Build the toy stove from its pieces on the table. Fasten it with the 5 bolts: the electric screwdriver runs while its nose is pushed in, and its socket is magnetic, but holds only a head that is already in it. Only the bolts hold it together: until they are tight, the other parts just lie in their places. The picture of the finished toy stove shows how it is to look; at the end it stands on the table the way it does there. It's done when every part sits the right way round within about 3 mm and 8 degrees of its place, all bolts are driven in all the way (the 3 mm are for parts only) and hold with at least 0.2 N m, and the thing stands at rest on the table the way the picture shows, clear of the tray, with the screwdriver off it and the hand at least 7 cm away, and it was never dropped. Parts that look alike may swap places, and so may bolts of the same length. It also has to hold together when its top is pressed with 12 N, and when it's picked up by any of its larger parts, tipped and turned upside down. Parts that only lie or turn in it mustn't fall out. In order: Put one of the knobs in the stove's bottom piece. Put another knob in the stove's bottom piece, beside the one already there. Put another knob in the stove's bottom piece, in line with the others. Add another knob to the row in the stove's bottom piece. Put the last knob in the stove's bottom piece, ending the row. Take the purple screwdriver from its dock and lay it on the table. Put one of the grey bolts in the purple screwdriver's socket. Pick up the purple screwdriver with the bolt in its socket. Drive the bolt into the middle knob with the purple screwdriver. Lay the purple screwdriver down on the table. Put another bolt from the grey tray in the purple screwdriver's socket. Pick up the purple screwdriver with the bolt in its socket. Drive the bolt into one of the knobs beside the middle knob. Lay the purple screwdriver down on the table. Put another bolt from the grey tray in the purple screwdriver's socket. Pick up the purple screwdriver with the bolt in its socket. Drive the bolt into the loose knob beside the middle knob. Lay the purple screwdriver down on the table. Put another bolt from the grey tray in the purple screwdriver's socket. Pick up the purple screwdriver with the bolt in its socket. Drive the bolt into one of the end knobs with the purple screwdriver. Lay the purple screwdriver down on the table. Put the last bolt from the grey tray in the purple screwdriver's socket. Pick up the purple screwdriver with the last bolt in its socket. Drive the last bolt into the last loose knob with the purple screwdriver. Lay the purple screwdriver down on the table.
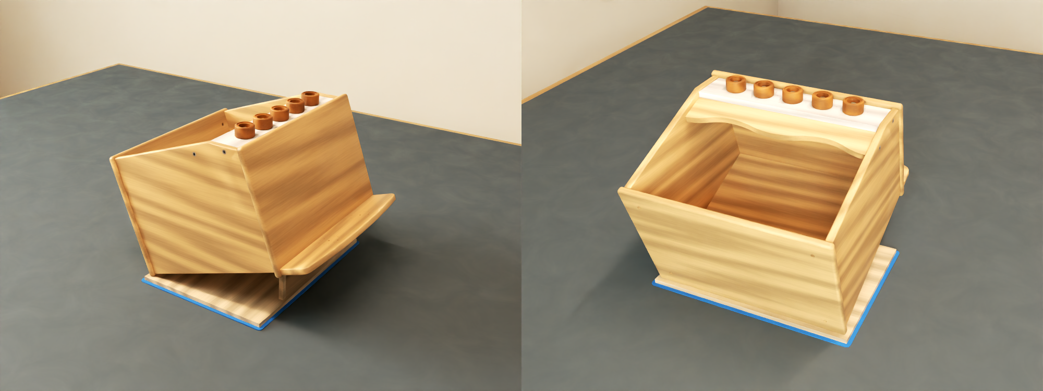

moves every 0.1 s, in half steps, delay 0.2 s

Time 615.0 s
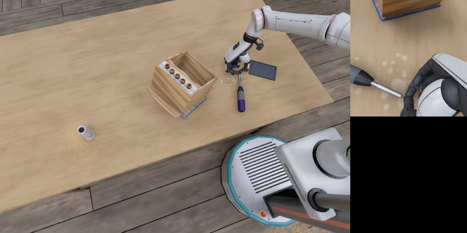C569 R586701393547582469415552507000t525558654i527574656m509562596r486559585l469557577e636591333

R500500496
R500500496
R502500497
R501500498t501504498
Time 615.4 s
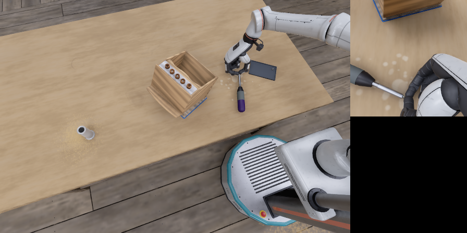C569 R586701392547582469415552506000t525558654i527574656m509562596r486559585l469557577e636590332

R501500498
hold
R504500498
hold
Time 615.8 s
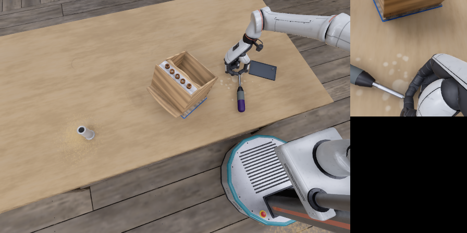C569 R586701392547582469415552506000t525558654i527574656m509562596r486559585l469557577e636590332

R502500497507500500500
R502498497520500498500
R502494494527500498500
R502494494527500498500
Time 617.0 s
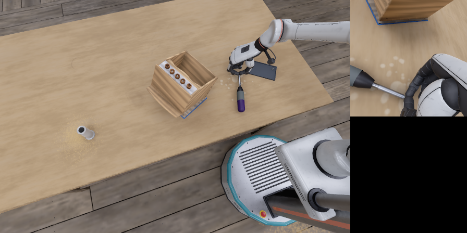C569 R587700391524596487406526520000t524558654i526575657m509562596r486559585l469557577e645577321

R510500499502506542500
R510500499502506542500i501497499
R508500498504506543500t501504498
R508500498503508544500t501505497i501496498m500500499r500501499l501500499
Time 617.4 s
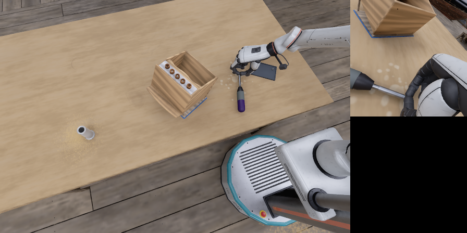C569 R588701391493599488403496525000t525558654i526575657m509562596r486559585l469557577e652574321

R507502500502508542500t501504498i500497499
R507502500503506537500l501500500
R503500499505502518500
R498498499508500491500m500500501r500500501
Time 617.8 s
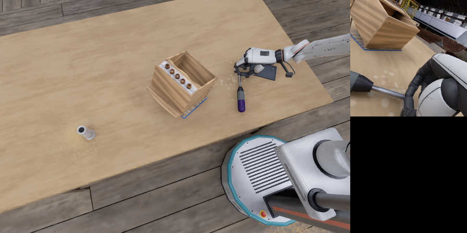C569 R589701391463593492410467529000t525558654i527574657m509562595r486559585l470557577e657577326

R494494498508496469500
R495494497501496461500t500504498
R494496498499496460500
R494496498499496460500
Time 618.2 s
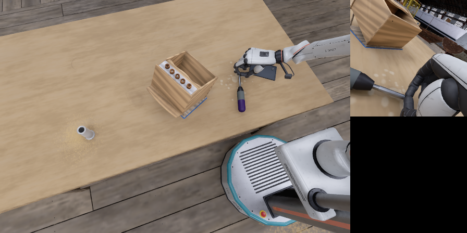C569 R589701390472596496407474526000t525558654i527574657m509562596r486559586l470557577e657576325

R494494498499496457500
R494494498499498460500
R494496498501498461500
R496498500500498462500
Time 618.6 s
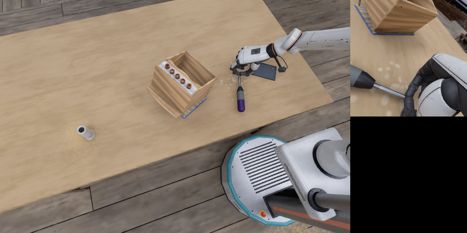C569 R588701390503600494403504524000t524558654i527574657m509562596r486559586l470557577e652573319

R496498500498496461500
R497500498498496461500
R497500498500498469500
R499498497501500484500
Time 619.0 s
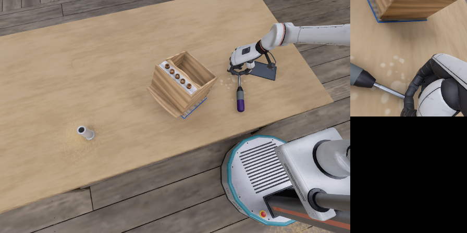C569 R587700391527596493407528522000t524558654i527574657m509562596r486559586l470557577e646574318

hold
hold
R503500499
hold
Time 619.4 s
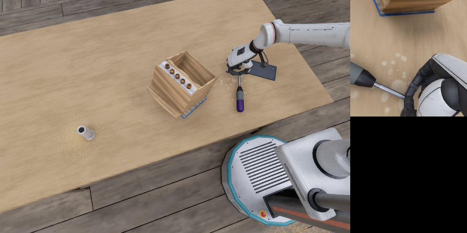C569 R586700391540591494411541522000t524558654i527574657m509562596r486559586l470557577e642576318

hold
R503498502
R504498505
R504498509
R504496512
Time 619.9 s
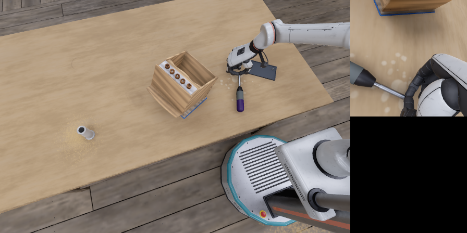C569 R587700391540591494411541522000t525558654i527574657m509562596r486559586l470557577e642576318

R504496512t501504498
R503494514501500503500t500503499i500497499
R504486517501500510500t500504498
R507476516503500518500i501496498m500500499r499500499
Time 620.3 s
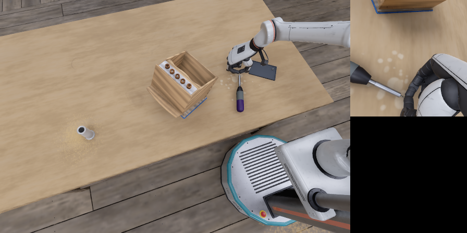C569 R587700394540591494411541522000t525558654i527573656m509562596r486559586l470557577e642577320

R510464514502500523500t501505498m500500498r499500498l500501499
R510454511503500525500t501506497i501495497m500501497r499501497l500501498
R508448505501500524500l500501498
R505454503501500517500m500501498r500501498
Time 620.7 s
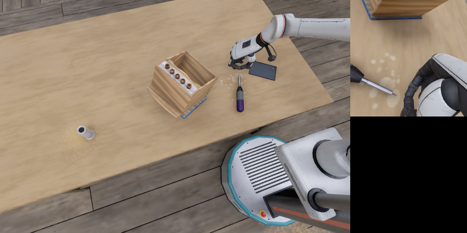C569 R588694397528596495407528522000t525559655i527573656m509562595r486559584l469558577e646575319

R503472502501500510500t501506497i501495498r500501498l501500499
Rt501507496i501494497m500500498r500501498l501500498
Rt501506497i501495498
Ri501496498
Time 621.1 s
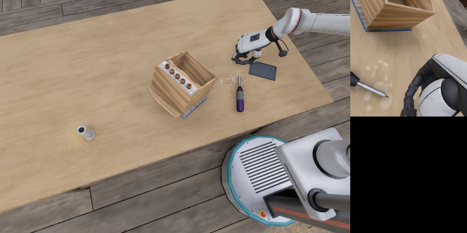C569 R588687398517599497404517522000t525559655i527572656m509564592r486560582l469558575e651572316

hold
Rm500500501r500500501l500500501
hold
Ri500496498
hold
Rl501500500
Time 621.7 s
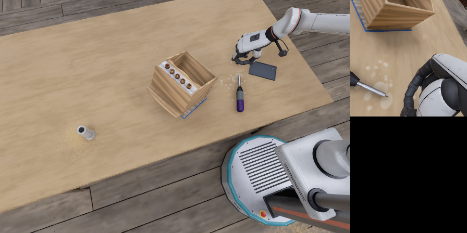C569 R588687398517598496404517522000t525559655i527572656m509563592r486560582l469558574e651572316

Rt501505497
hold
hold
Rt501506497
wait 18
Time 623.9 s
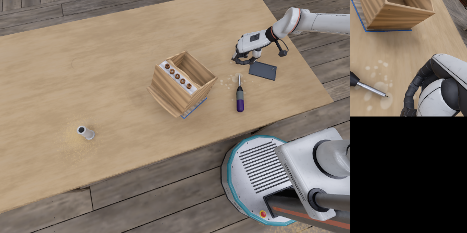C569 R588687398517598496404517522000t524559655i527572656m509563592r486560582l469559574e651572316

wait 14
Rt501503501i500501504m500499503
Rt500488513i496520518m499497523r500493508l501498503
Rt499460523i497545524m497513558r499497547l504491524
Rt493436518i502564515m496556577r496539584l502507561
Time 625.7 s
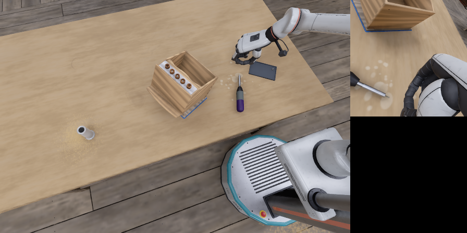C569 R588687398517598496404517522000t524559655i527573657m509563592r486560582l469559574e651572316

Rt497445506i505550502m496586557r493581577l493556574
Rt499466497i506524497m500568523r498589537l488590545
Rt502486497i503510497m501532502l490577506
Rm501510500r502521497l495536491
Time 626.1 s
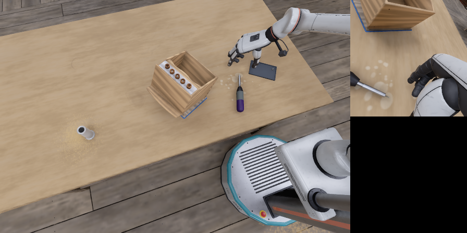C569 R588687398517598496404517522106t520499678i527639680m505614676r482595668l471568641e651572316

Rm500505500l499513494
Rt500499500i500501500
Rr500501500
hold
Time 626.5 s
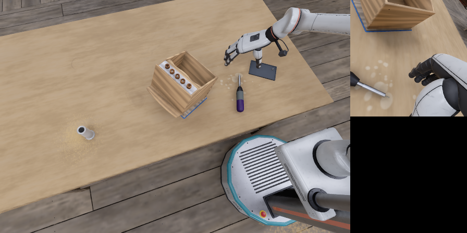C569 R588687398517598496404517522136t522485675i530649677m506648678r482649673l460645647e651572316

hold
R502494497500502500500t500508501i500496501m500496499r500496500l500496502
R501482491500510500500t500514501i500491501m500490499r500490500l500492504
R501472484500518500500t500515501i500488501m500488500r500488500l500490505
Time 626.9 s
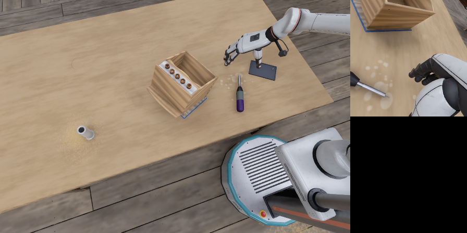C569 R588687398517598496404517522136t521485675i530649677m506649678r482650673l460645647e651572316

R499472478499532502500t500512500i500488500m500487501r500488500l500490504
R501480477499544502500t500513500i500489500m500487501r500488500l500488503
R500484474499548502500t500513500i500489500m500488500r500488500
R500486474502548501500t500514500i500489500m500488500r500488500l500490501
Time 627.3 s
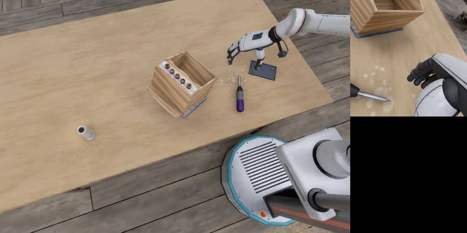C569 R588682394515599492410517540109t522503677i530633678m506634678r482635673l461630654e653568310

R499490478502542501500t500511500i500489500m500488500r500488500l500488500
R499492478500538500500t500509500i500489500m500488500r500488500l500488500
R500494481500536500500t500509500i500488500m500488500r500488500l500496500
R500494481500532500500t500507500i500489500m500494500r500489500l500497500
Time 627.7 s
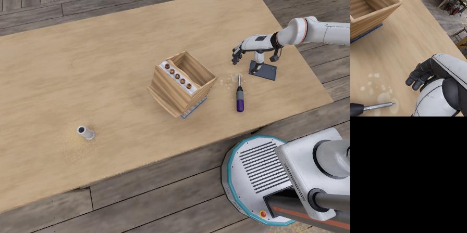C569 R588680389510599487429516569077t522519677i530618678m506618678r482618673l461614655e655564301

R499496483500530500500t500503500i500498500r500495500l500499500
R501496484500530500500t501513498i500494499m500495499r500497500l500497500
R502496482500532500500t501523495i500489498m500491498l500499500
R502496482500534500500t501522495i500487498m500491498
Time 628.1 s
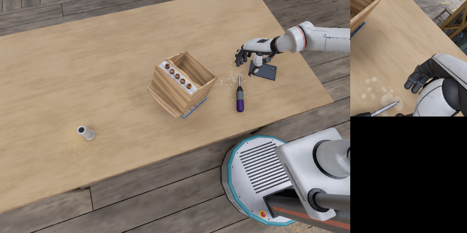C569 R587679385506599485448516584061t522527677i529608678m506609678r483607673l461610655e656563296

R500496481500536500500t499489502i500503501m500501501
R501498479500540500500
R501498477500544500500
R500498474500550500500
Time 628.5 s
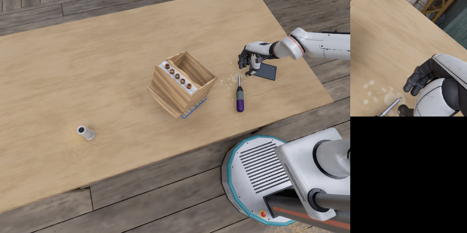C569 R587679382501599484472516595043t522538675i530601678m506603677r483606673l461609655e656562292

R501500472498556499500t500499500
R500500469497562501500
R500502467499564502500
R500502467498562499500
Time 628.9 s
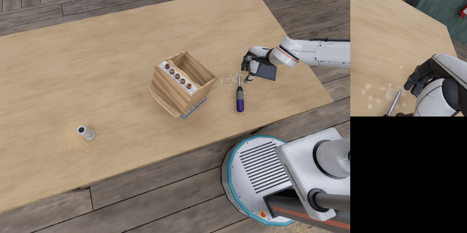C569 R586679376493599485511516598056t521528677i529605678m506605678r482606673l461609655e655562290

R500504467498562499500
R500504467497564501500
R501504465496562502500
R500506467496562502500
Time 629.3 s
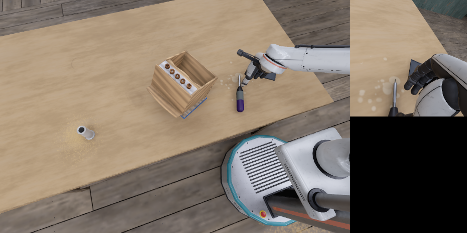C569 R585679369486599491556516582056t521528676i529605678m506605678r483606673l461609655e650563291

R499506464497562501500
R499508464496562500500
R499510464496562502500
R499510464496560502500
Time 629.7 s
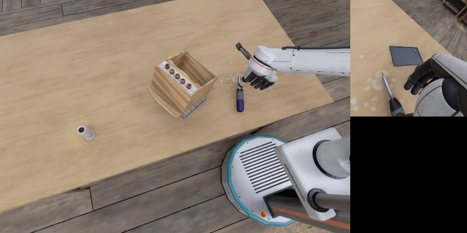C569 R585680363481598499586517547056t521528676i529605678m506605678r483606673l461609655e644565293

R499512464496558502500
R499514468496548502500
R498520473496534502500
R498520480496522502500
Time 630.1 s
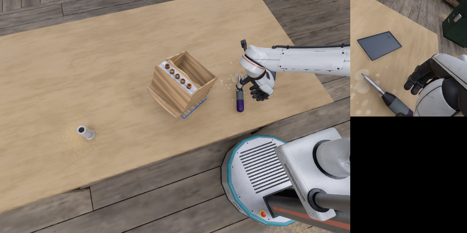C569 R584682356481598507598519505056t521528676i529605678m506605678r483606673l461609655e638568296

R500512488
hold
hold
hold
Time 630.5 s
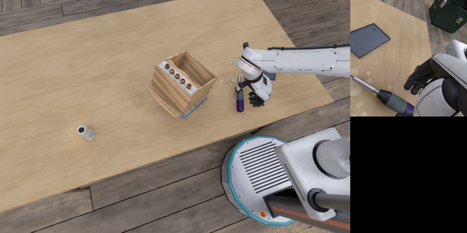C569 R584686353481598509598520491056t521528676i529605678m506605678r483606673l461609655e636569298

R503498499500502500500
hold
R502500501500500500500
hold
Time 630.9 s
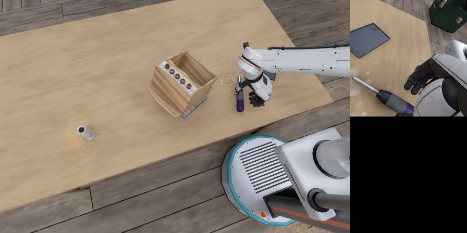C569 R584686353481598508598520491056t521528676i529605678m506605678r482606673l461609655e636569298

R501498498
hold
R503502499
R500522500
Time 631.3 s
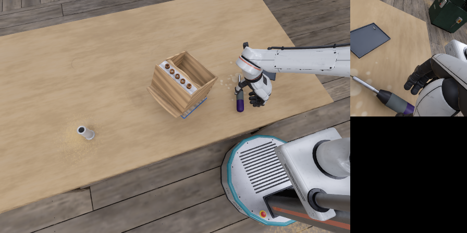C569 R584686353481598508598520491056t521528676i529605678m506605678r483606673l461609655e636570298

R498542499
R498546499
R500536500
R503524499
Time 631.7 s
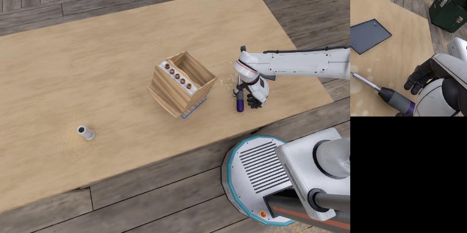C569 R583692353481598508598519491056t521528676i529605678m506605678r483606673l461609655e633571299

R503516499
R503508499
Rt500503500i500497500m500498500r500497500l500497500
Rt500505500i500495500m500496500r500495500l500495500
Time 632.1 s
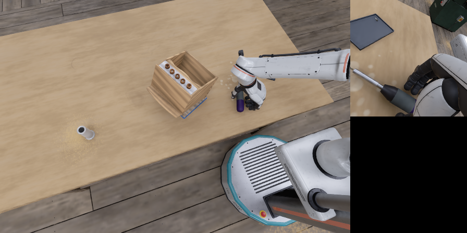C569 R583697353482598508598519491055t521528676i529605678m506604678r483606673l461609655e631573301

Rm500496500r500495500l500495500
Rt500504500i500495500m500496500r500495500l500495500
Rt500503500i500495500m500496500r500495500l500495500
Rt500504500i500495500m500496500r500495500l500495500
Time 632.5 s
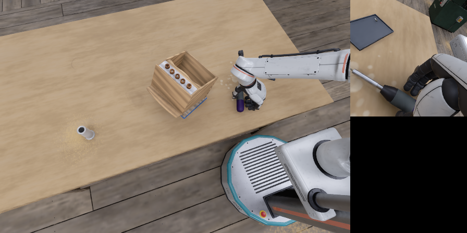C569 R584697353482598509598518491047t521533676i529602678m506600678r483601673l461604655e631573301

Rt500499500i500495500m500496500r500495500l500495500
Ri500495500m500496500r500495500l501495500
Ri500495500m500496500r500495500l501494500
Ri500495500m500496500r500495500l500495500
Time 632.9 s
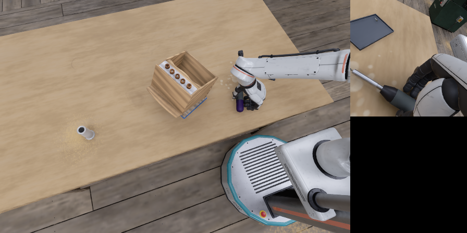C569 R584697353482598509598519491041t521534677i529597678m506595678r483594673l460597655e631573301

Ri500495500m500496500r500495500l500495500
Ri500495500m500496500r500495500l500495500
Ri500495500m500496500r499500500l500495500
Ri500495500m500496500r500501500l500495500
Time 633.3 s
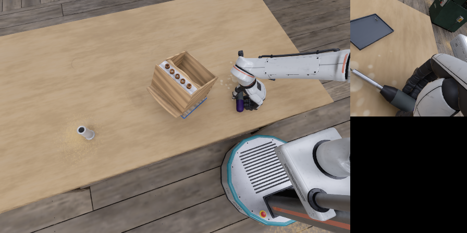C569 R584697353482598508598519491037t521533677i529592678m506590678r482589673l461590655e631573301

Ri500495500m500501500l500495500
Rt500508499i500497499m500499499r500498499l500501500
Rt501519496i500493497m500496498r500497499l500502500
Rt502528493i500487495m500493497r500496499
